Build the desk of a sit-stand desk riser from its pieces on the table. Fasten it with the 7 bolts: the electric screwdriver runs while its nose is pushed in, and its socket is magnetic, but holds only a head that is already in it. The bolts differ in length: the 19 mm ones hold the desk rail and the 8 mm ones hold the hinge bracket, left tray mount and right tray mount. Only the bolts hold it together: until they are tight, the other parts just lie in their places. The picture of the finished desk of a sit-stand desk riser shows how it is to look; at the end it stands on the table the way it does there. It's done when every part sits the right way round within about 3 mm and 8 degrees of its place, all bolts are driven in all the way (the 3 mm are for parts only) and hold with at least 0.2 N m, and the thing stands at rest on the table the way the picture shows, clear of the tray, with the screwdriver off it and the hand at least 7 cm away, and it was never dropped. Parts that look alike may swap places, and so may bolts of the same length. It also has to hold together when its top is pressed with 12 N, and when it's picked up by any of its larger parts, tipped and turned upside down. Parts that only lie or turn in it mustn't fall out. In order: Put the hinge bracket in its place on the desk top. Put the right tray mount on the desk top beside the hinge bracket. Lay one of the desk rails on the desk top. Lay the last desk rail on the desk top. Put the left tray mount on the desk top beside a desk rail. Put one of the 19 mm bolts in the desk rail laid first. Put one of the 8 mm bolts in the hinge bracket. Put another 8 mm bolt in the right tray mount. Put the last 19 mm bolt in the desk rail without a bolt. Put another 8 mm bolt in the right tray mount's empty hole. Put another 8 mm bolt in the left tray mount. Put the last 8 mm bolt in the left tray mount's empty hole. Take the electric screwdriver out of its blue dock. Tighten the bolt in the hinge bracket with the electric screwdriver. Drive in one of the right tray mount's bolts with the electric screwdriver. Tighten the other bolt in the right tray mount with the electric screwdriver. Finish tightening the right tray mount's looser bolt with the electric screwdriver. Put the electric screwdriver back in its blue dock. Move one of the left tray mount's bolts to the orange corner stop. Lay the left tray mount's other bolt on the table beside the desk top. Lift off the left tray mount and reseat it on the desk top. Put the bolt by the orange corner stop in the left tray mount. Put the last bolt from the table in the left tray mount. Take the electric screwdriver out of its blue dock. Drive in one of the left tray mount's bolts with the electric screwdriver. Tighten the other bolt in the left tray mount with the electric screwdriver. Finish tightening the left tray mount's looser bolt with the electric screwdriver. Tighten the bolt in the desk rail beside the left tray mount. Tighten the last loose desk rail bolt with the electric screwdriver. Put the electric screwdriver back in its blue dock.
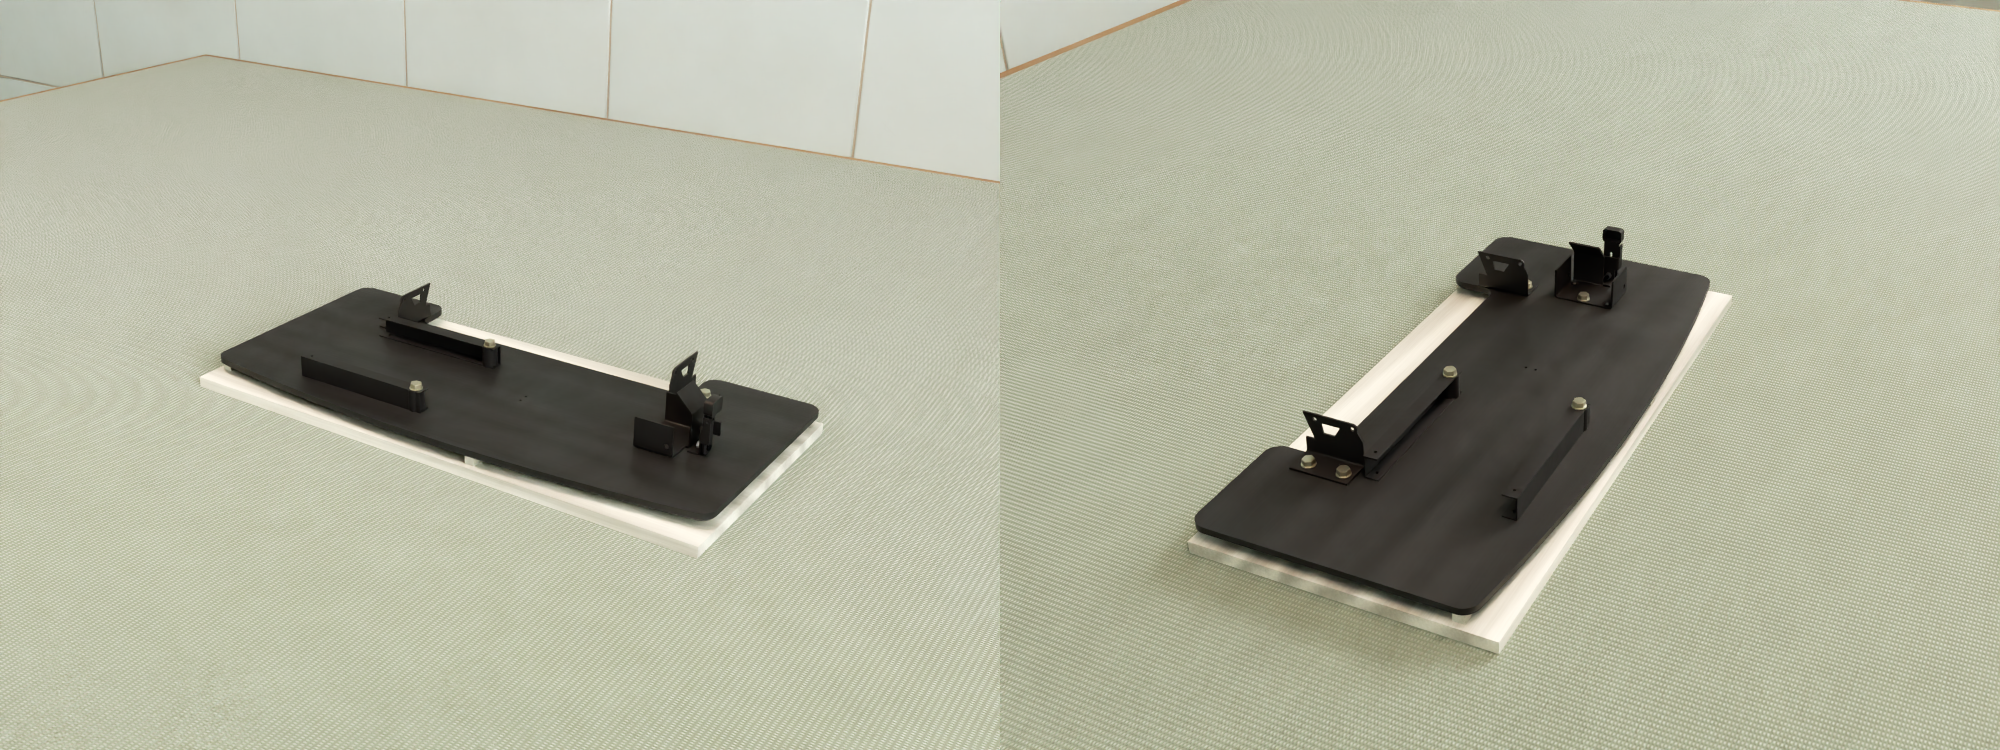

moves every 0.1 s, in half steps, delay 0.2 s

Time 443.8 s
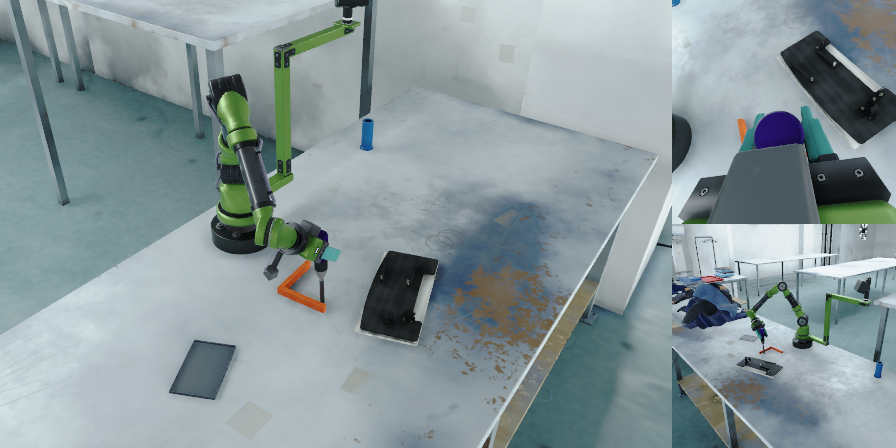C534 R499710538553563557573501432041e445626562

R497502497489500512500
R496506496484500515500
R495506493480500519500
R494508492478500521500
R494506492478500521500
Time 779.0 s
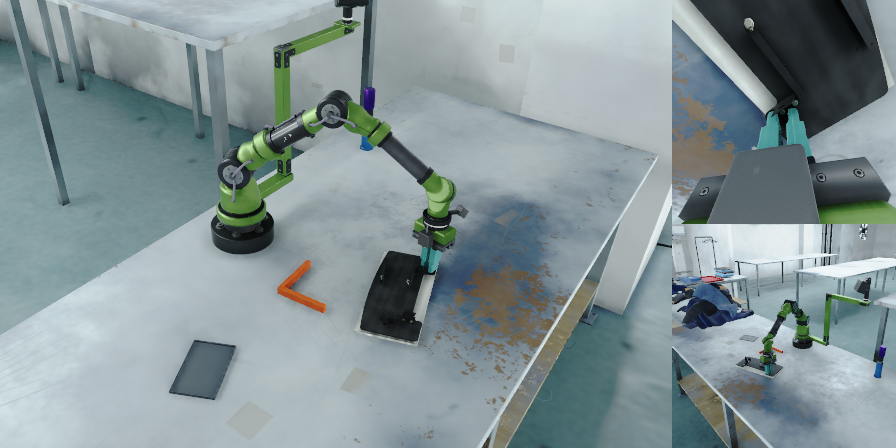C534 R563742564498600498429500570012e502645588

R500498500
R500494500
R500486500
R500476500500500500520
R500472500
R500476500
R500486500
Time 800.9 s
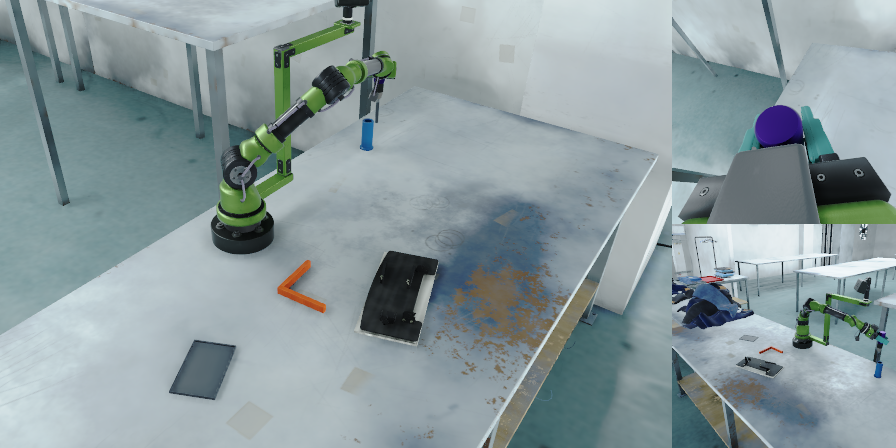C534 R543681738507547588600500492042e500644620

R559500445
R550500451
R540500463
R525500476
R511500488
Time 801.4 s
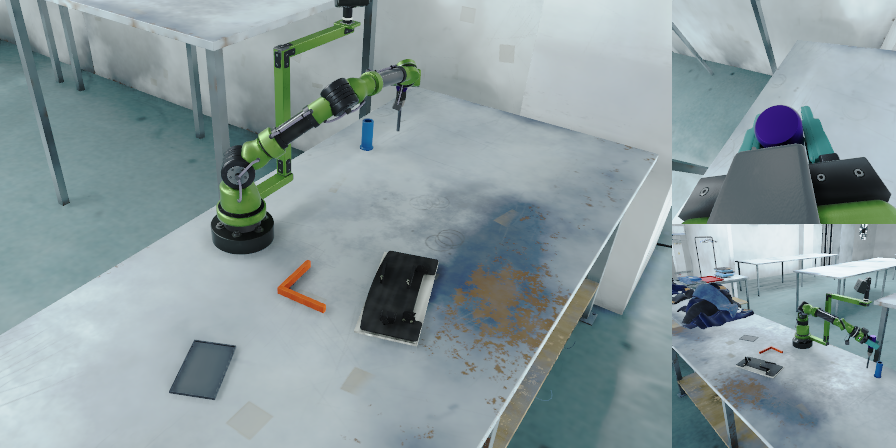C534 R559681722507547588600500492042e505648612

hold
R501498499
hold
hold
hold
hold
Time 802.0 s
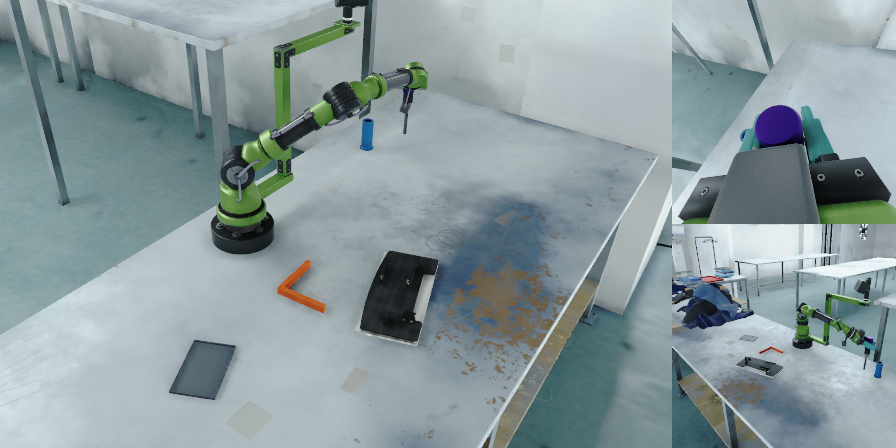C534 R562681719507547588600500492042e506650611

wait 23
R500498500
R500496500
hold
R500496500
hold
hold
hold
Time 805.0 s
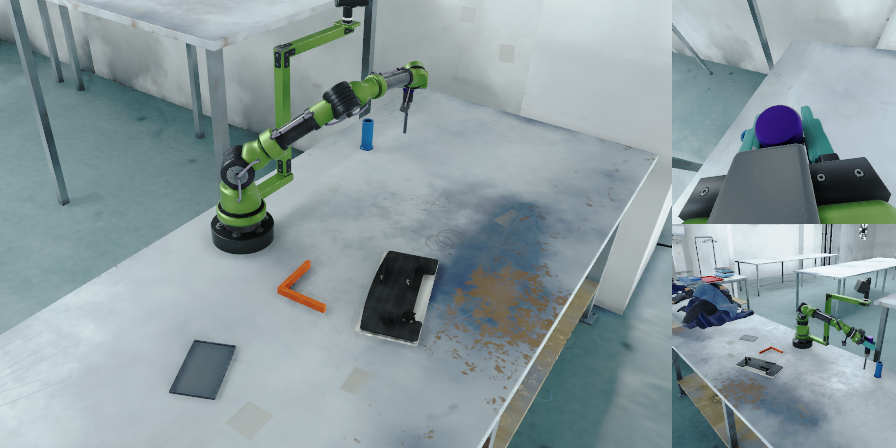C534 R562680719507547588600500492042e506650611

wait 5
R500498500
R500494500
R500484500
R500470500
R501460501
R501454501
R500456500
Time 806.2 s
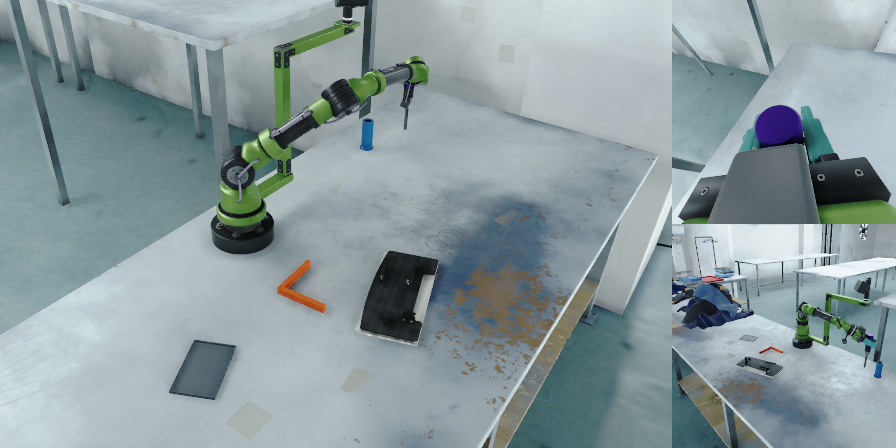C534 R562676719507547588600500492042e505648612

R499468499
R500482500
R500492500
hold
hold
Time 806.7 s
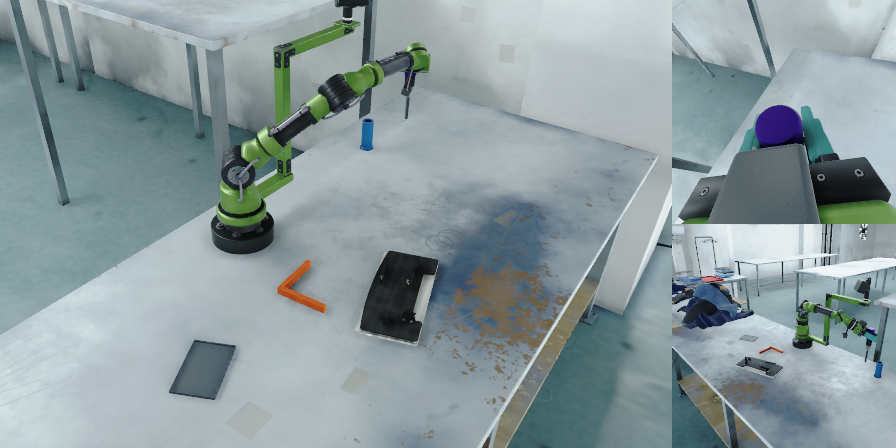C534 R562668719507547588600500492042e503646614

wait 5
R500494500
R500488500
R499468499
R499448499
R500432500
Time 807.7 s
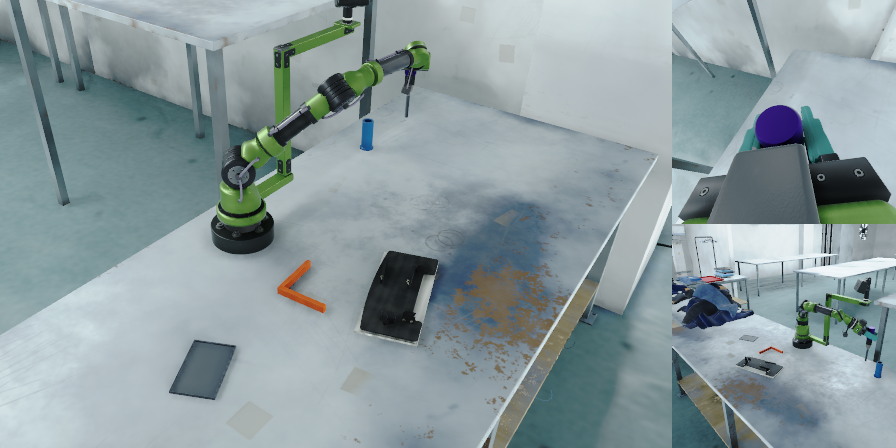C534 R562666719507547588600500492042e503646614

R499428501
R499442501
R500462500
R501482501
hold
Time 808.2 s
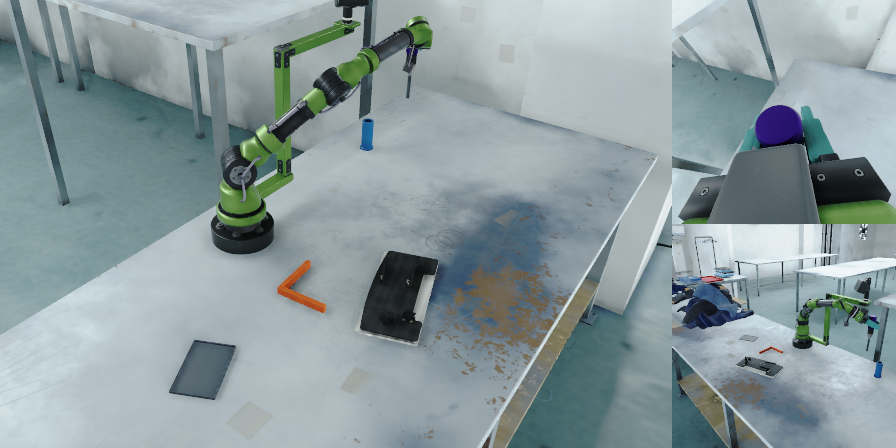C534 R562649719507547588600500492042e500645621

R500500500
hold
hold
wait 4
R500496500
R500490500
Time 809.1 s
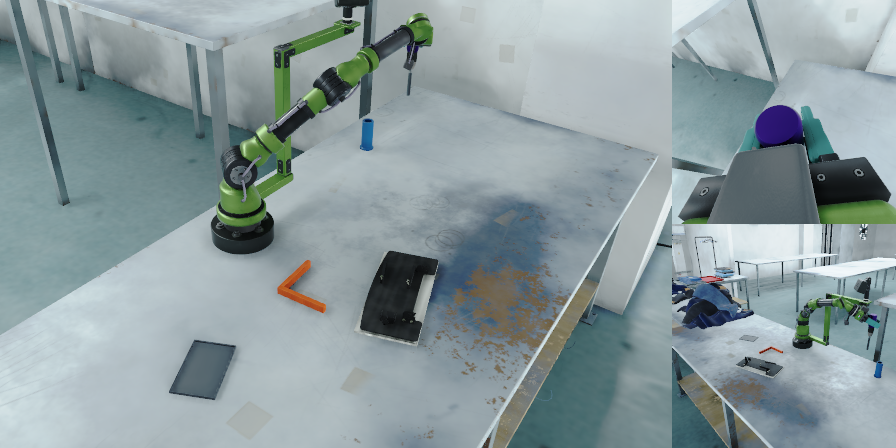C534 R562648719507547588600500492042e500645623

R499480499
R497470497
R491460492
R482454484
R479458481
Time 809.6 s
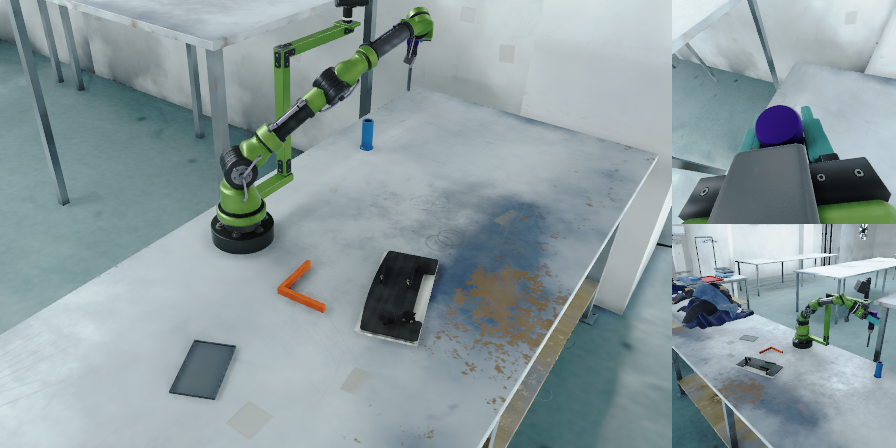C534 R562643719507547588600500492042e500646626

R485472486
R493486493
R497494497
hold
hold
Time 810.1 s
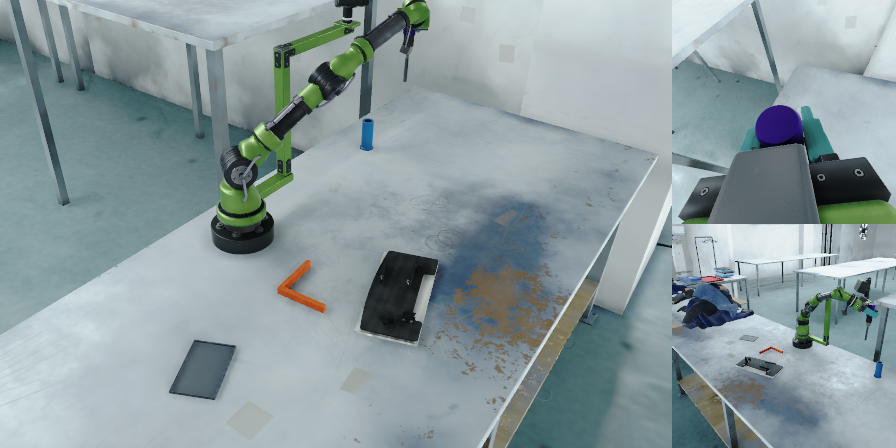C534 R558635716507547588600500492042e497642624

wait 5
R500502497
R501508493497500500500
R501514484492502500500
R502526474487504502500
R504540460482506502500
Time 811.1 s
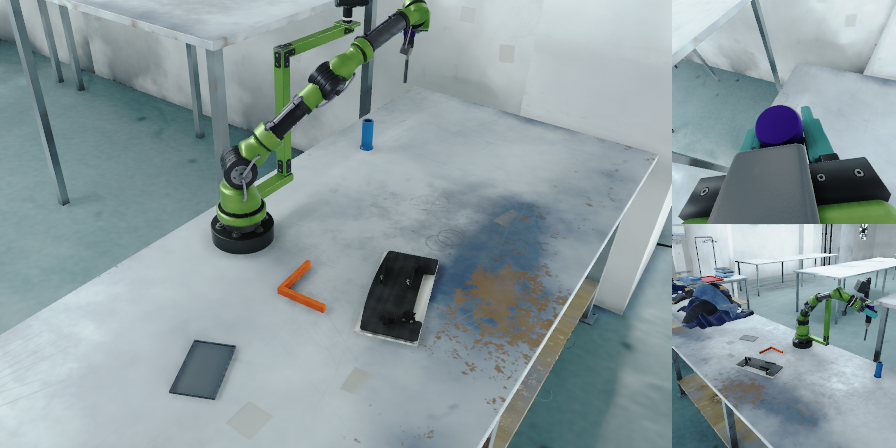C534 R558637715507548587600500492042e497642623

R507552439476508502500e480470465
R512566410468510503500
R517580372458516507500e463460460
R517588331448524512500
R509586299444530514500e443456467
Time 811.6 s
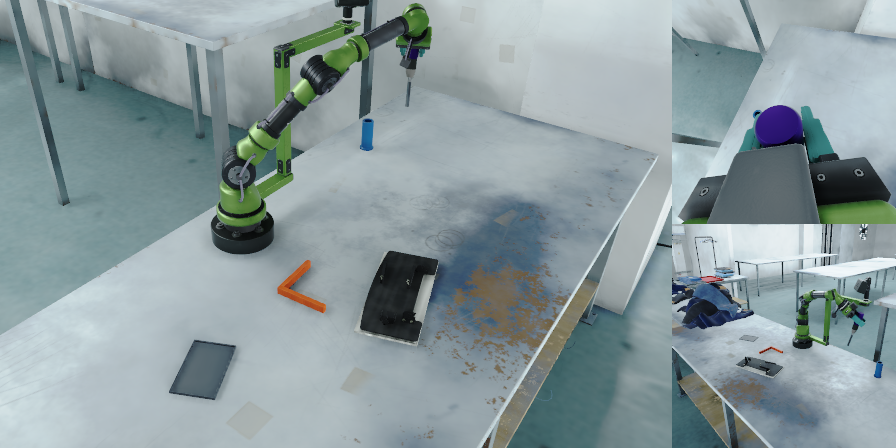C534 R560651697512567573599500483042e493635614

R494576279443534518500
R472560273446536521500e437464480
R451548281451538523500
R437536303460538523500
R432528334468536523500e450480492
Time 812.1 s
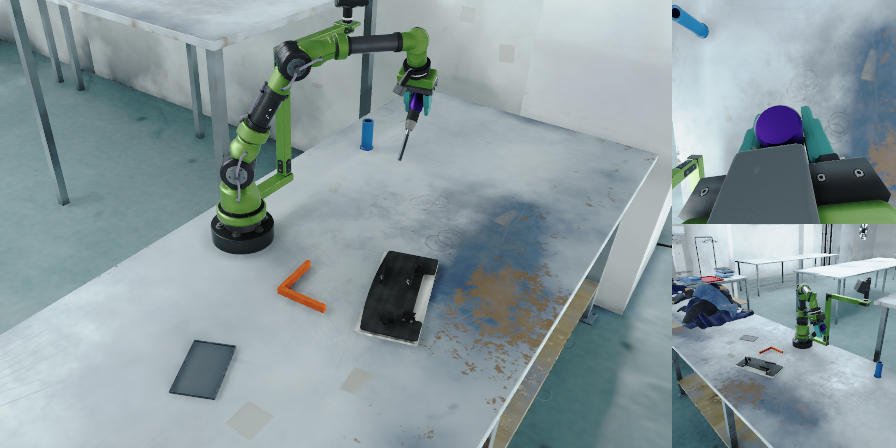C534 R558672640515595527589500454042e477623605

R432520370475530521500
R441512405482522516500
R458506437488516510500
R476502467492508506500
hold
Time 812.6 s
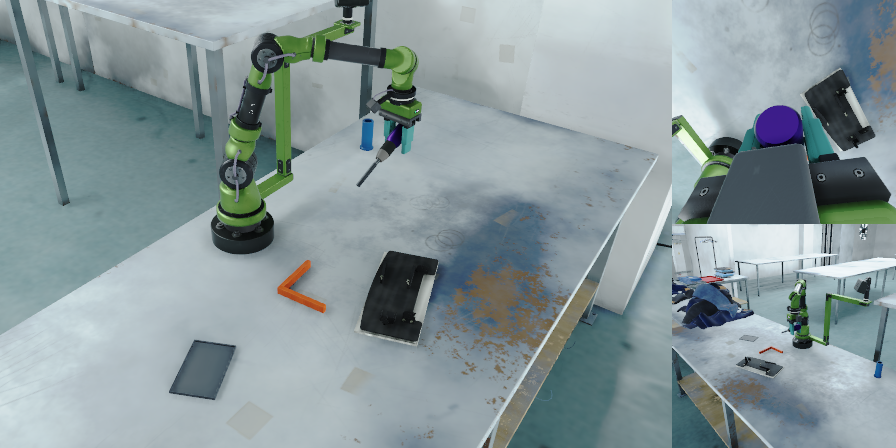C534 R541678603502600502572500431042e463618602

R500500497
hold
hold
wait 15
R500498500499502501500
R495498493
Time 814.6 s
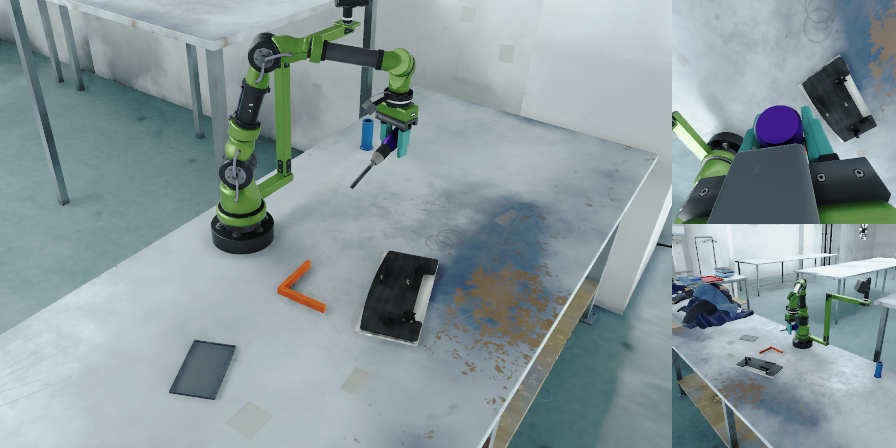C534 R539679600500600500571500429042e461617601

R489498485501504501500
R479498467503518506500
R470498450505538510500
R465498443506562514500
R464500442508582521500
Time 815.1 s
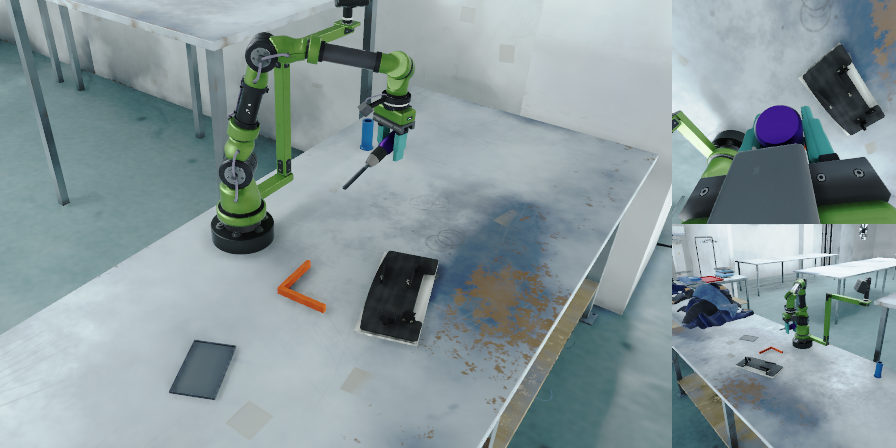C534 R536679595497600502563503422042e460617601

R467500450508590524500
R470500459507592525500
R473500464504592528500
R475500468504592531500
R475498471504590531500
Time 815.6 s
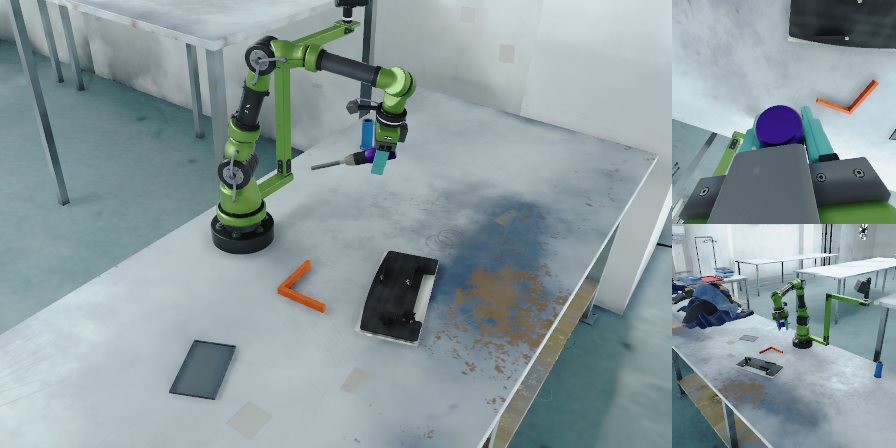C534 R527679581485597517485515402042e462617597

R475498471503588532500
R475498474504586534500e518506492
R476498475504586537500
R479498478503584538500
R479498478503584541500
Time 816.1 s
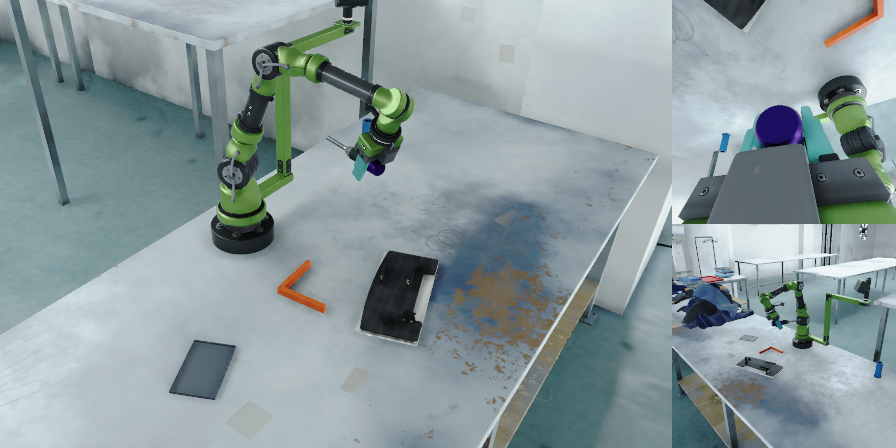C534 R519679573479590538413501450042e466619594

R481498482505584542500
R482500481505582542500
R482500481506582544500
R482500481509580546500
R484500479510578548500
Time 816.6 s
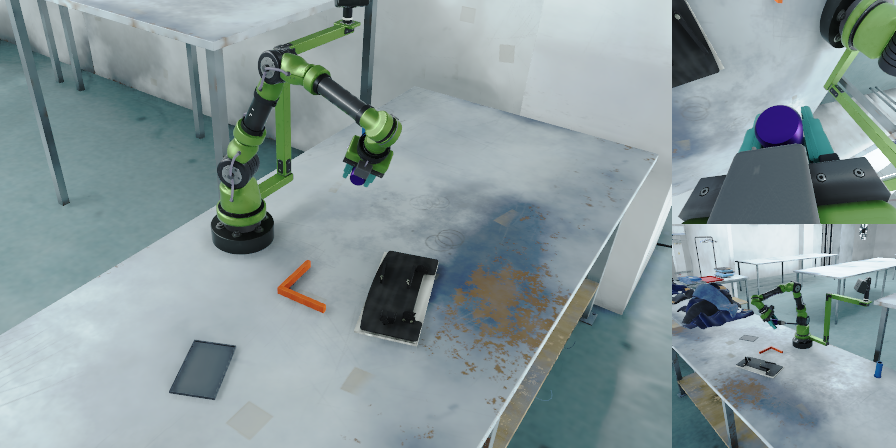C534 R514679568484580557411463526042e470621590

R486498479510578548500
R486500479512576549500
R488500478515574549500
R489500476516570547500e496504478
R489500476516566545500e483500474
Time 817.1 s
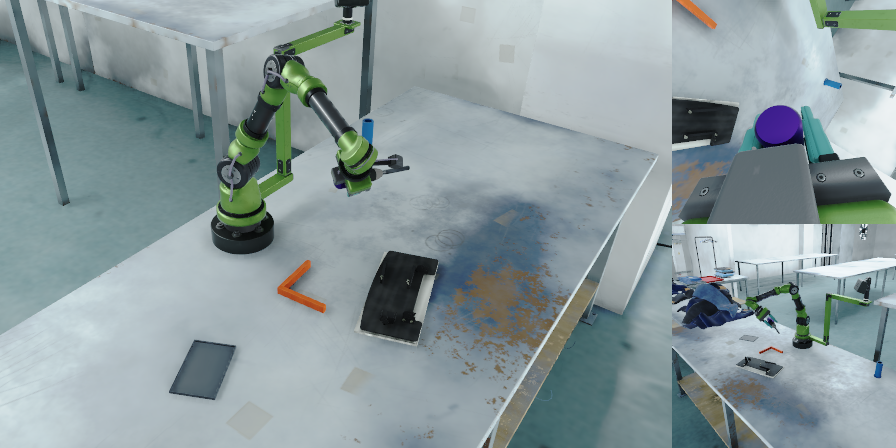C534 R510679562499569573476429566042e473623587

R491502478517560543500e481498477
R491504481517556540500e488500481
R492504482517552538500e491500486
R495504482517548535500
R495504482517542532500e497502489
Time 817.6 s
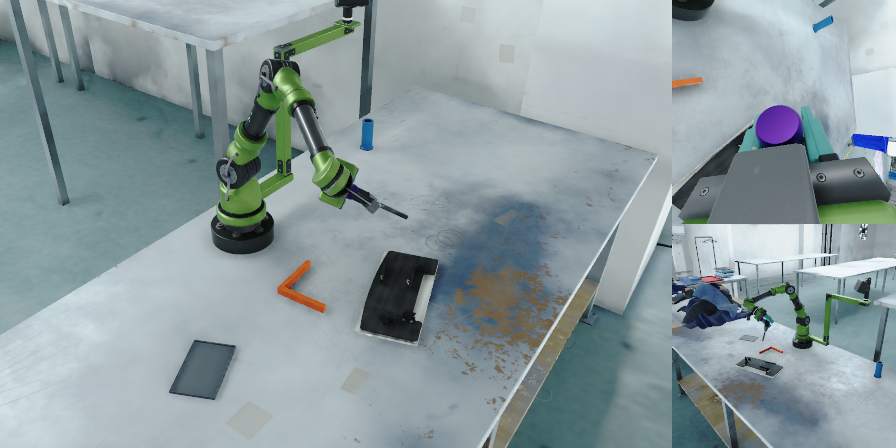C534 R507680556518559579544424547042e471623581

R492504485517538529500
R492506485517536526500e494500492
R494506486515534525500
R494506486515530522500e498502493
R495506487515528519500e494502492
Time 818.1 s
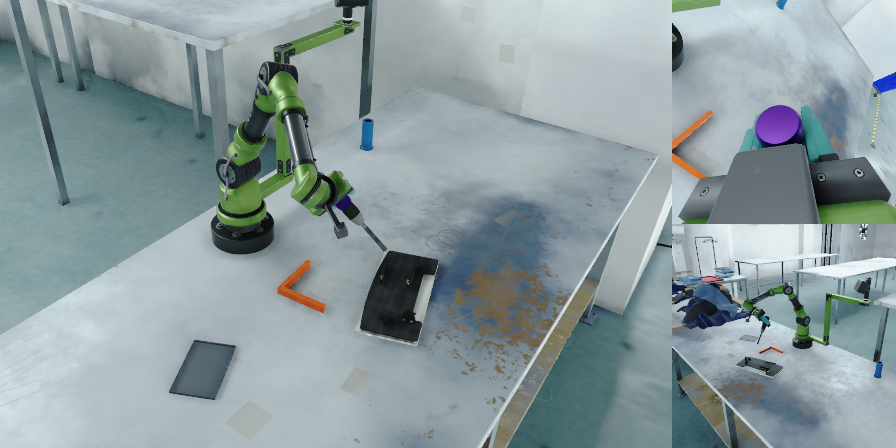C534 R505682552532554578577437512042e470624578

R495506487513526518500
R494506489512524516500
R495506487512522516500e500502494
R495506487512522516500
R497508489512520514500e498502493
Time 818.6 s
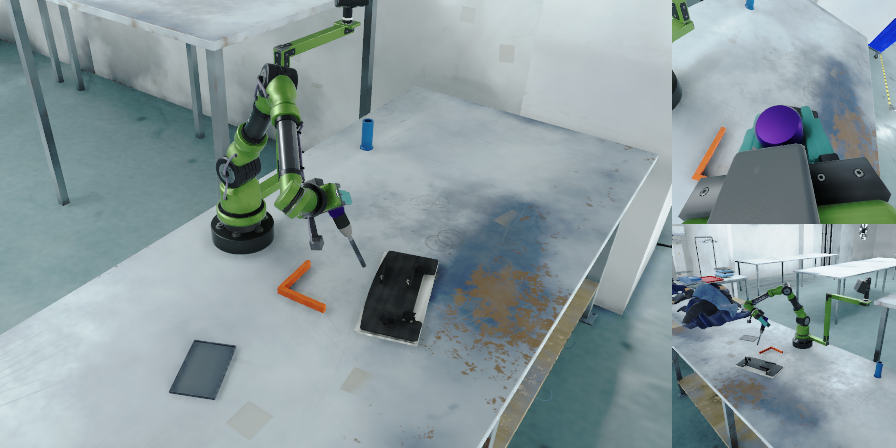C534 R504684548542550576586453482042e470625576

R495508490512518514500
R495508487512518514500
R497508489512518514500
R495508490510518512500
R495510490512518511500
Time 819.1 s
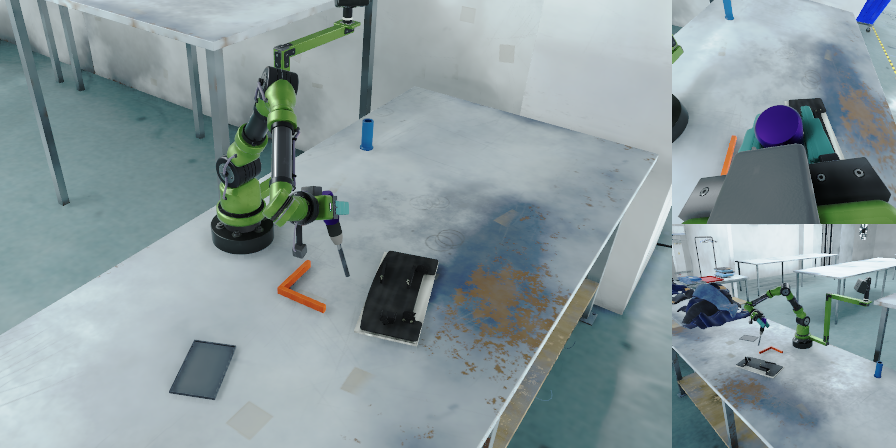C534 R503686545550547573587469461042e470626574

R495510490512516511500
R495512490509516511500
R495514490509516511500
R494514489512516511500
R494518489512516511500
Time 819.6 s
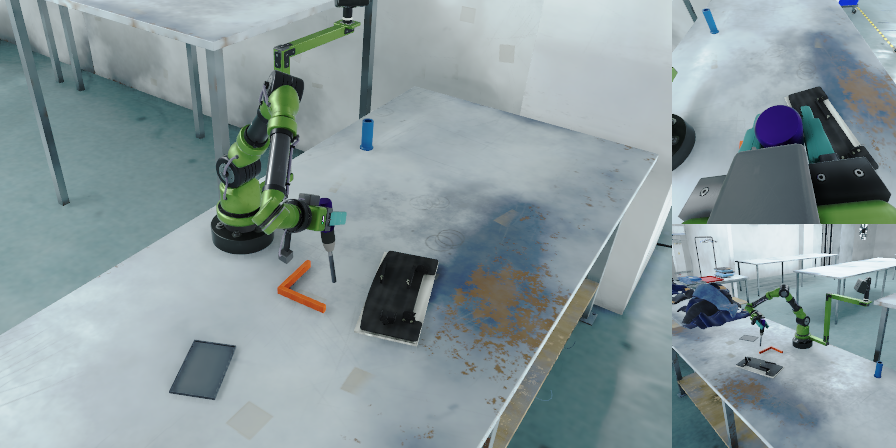C534 R502690543556546569582483445042e473628572

R497520489510516509500
R497526492510514509500
R495534493510512509500
R497532494507510507500
R497524497
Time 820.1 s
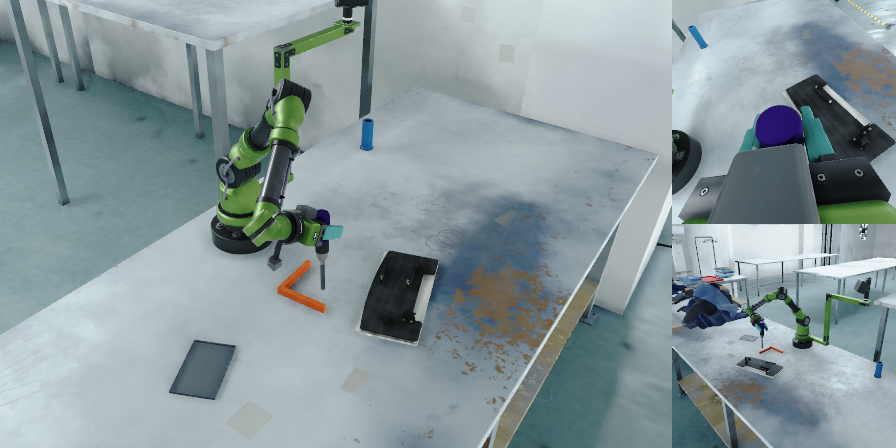C534 R500696540562544566574497432042e477632569

R499516499
R500508500500500500500
hold
hold
hold
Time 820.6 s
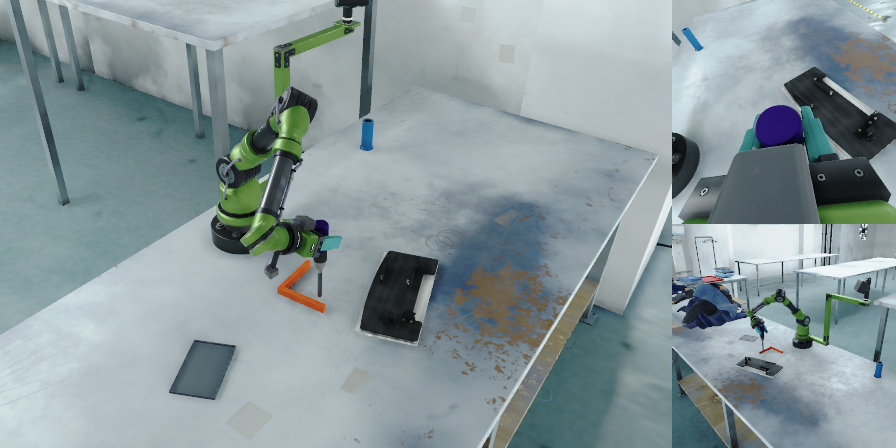C534 R500701539563543564571500430042e480635566

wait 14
R500502500
R500506500
R500512500
R499522501
R499526501
R500522500
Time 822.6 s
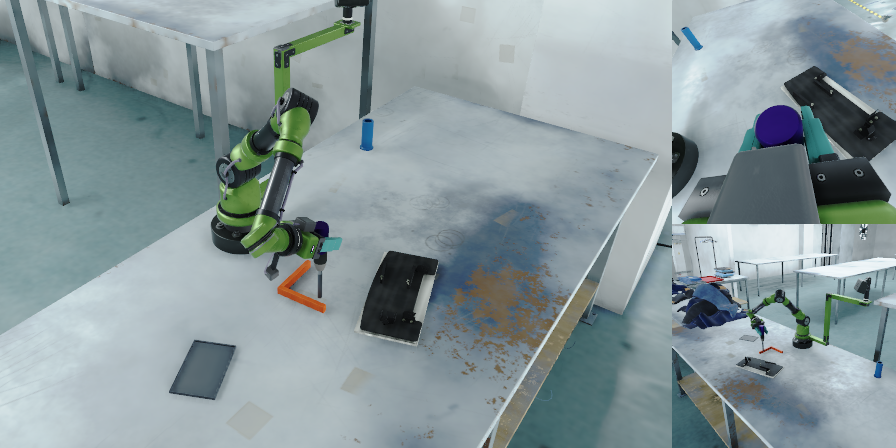C534 R500703540563544564571500430042e481636566

R500516500
R500510500
hold
R500504500500500500500
hold
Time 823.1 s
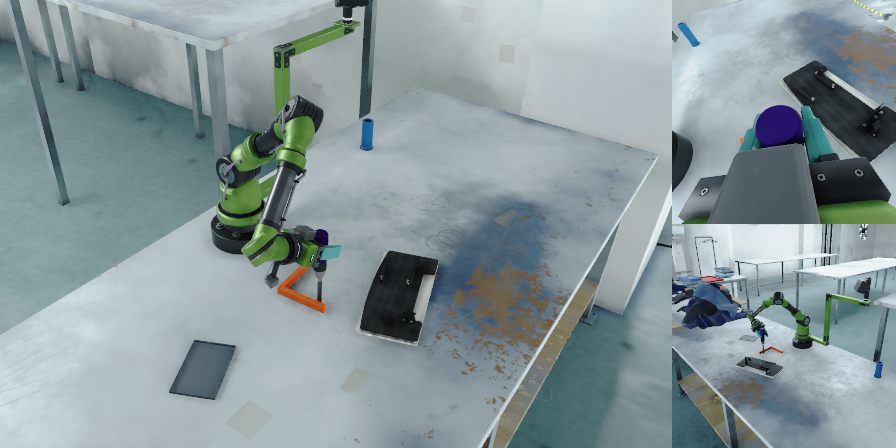C534 R500708540563543564571501430042e483639564

R500502500
hold
hold
R500502500500500500509
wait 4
R500504500499500501500
R499504499496500504500
R497506497489500509500
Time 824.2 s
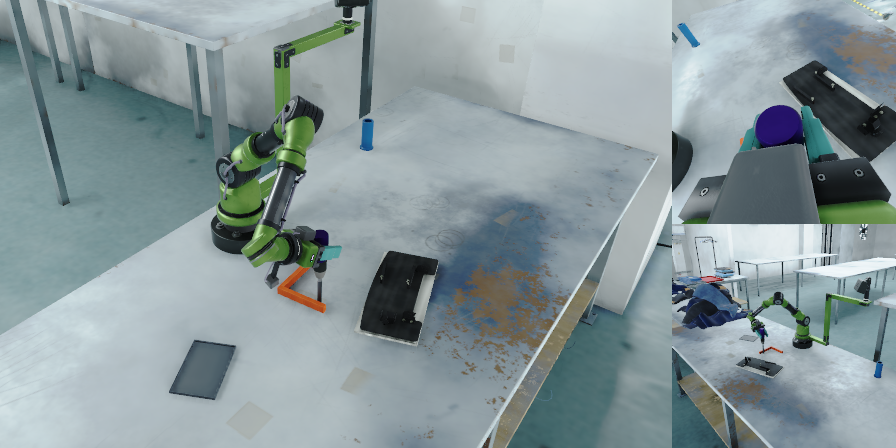C534 R500708540563543564571501430042e483639564

R496510499484498515500
R496512499480498519500
R496514496478500521500
R494510495478500524500
R494508495478500524500
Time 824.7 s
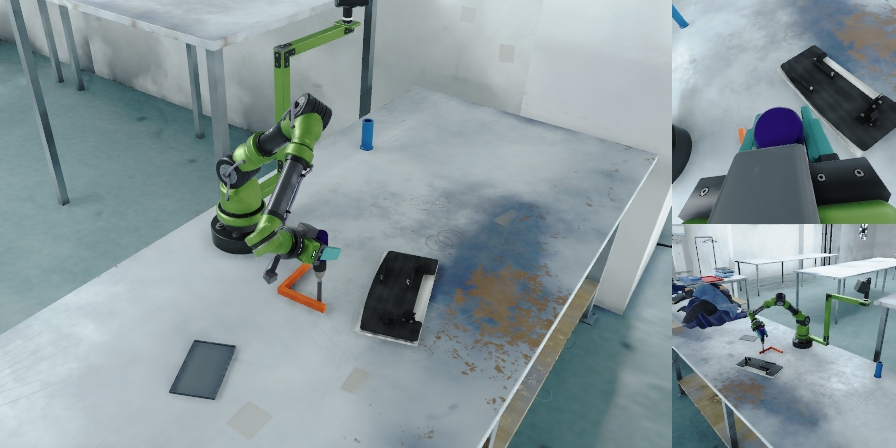C534 R499710539558556559571501430042e489640570

R494508495477500522500
R493506493478500521500
R494508495478500521500
R494508495477500522500
R501498501508500494500
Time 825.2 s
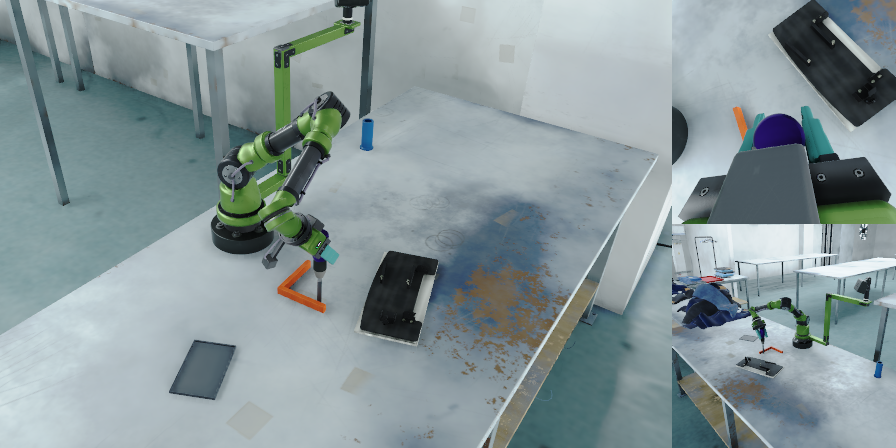C534 R498712537544578545571501429042e499644581

R504494504519500482500
hold
hold
hold
hold
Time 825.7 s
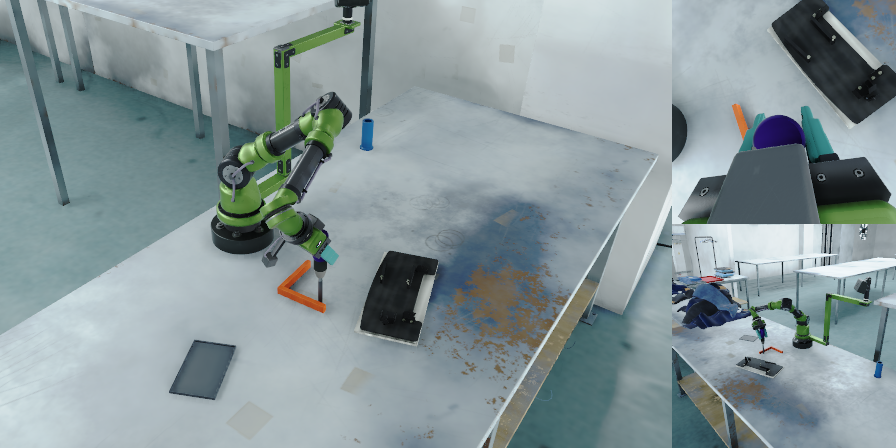C534 R498712537543579544571501429042e499645582

R500498500499500501500
R499498499497500503500
R497500497493500507500
R496502496486500512500
R494502495482500516500
R493504493481498521500
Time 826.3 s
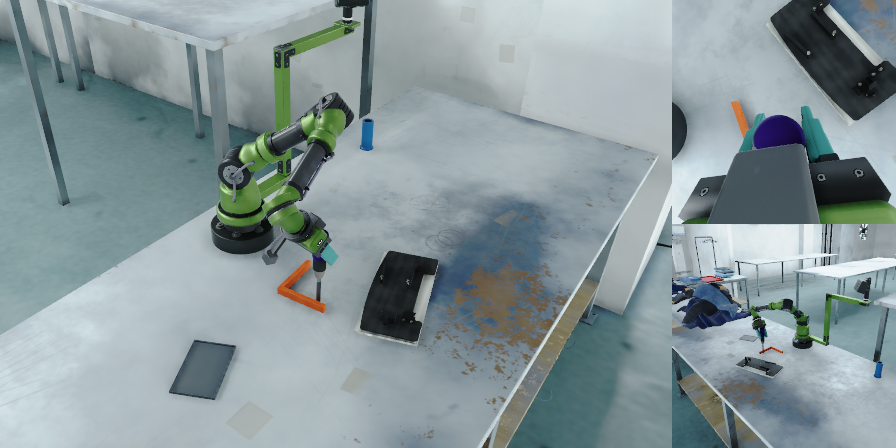C534 R497712537540582541571501429042e501646583

R493504493480498522500
R493504493478500521500
R494506495481500518500
R496506496486500515500
R497502497492500509500
